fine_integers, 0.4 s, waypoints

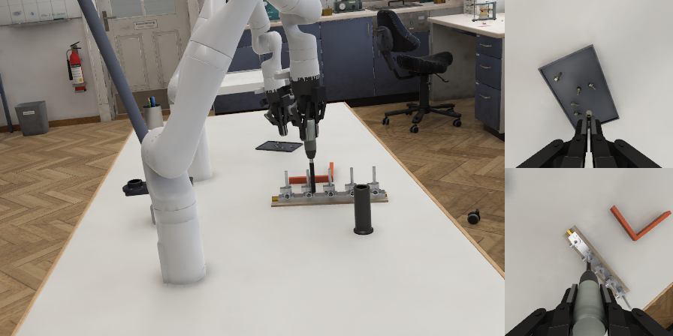R 395 4 207, 0 0 -100, 77 64 0, 32. L 366 565 70, 9 -13 -99, 83 56 0, 3. Camera 217 -1520 623, 1 95 -31, 99 -4 -10
39458,436,20706,13324,28418,1,3192,36629,56482,6951,14088,26509,-1040,260

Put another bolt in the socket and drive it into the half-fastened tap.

39479,440,20780,13323,28420,6,2211,40224,53141,7426,19762,23801,-569,0
